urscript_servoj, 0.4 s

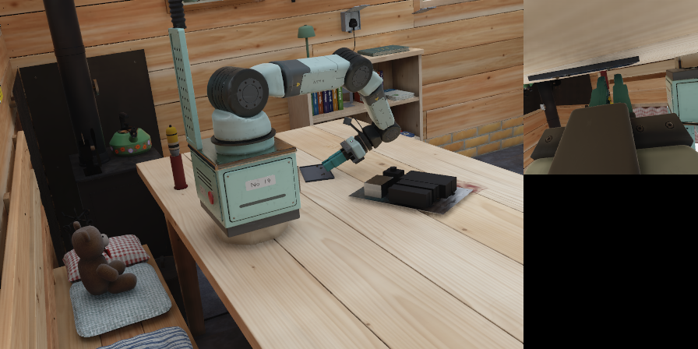R joints -11 87 20 59 15 89 31, 361 237 35, -85 27 -45, -30 -95 0, 12. Camera -417 -1296 622, 32 89 -33, 92 -37 -11
servoj([-0.1909, 1.5141, 0.3451, 1.0235, 0.2592, 1.5492, 0.5493])
rq_move(222)

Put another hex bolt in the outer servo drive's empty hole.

servoj([-0.2014, 1.5236, 0.3442, 1.0278, 0.2523, 1.5399, 0.5411])
